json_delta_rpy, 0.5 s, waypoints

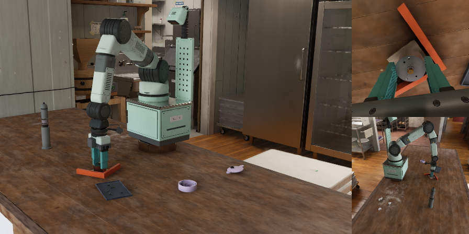R 401 111 40, 1 0 -100, 0 100 0, 50. Camera 1214 1442 597, -66 -71 -23, -74 68 1

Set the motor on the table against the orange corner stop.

{"arm": {"position": {"x": 0.8, "y": 6.0, "z": -2.0}, "grip": 0.43}}
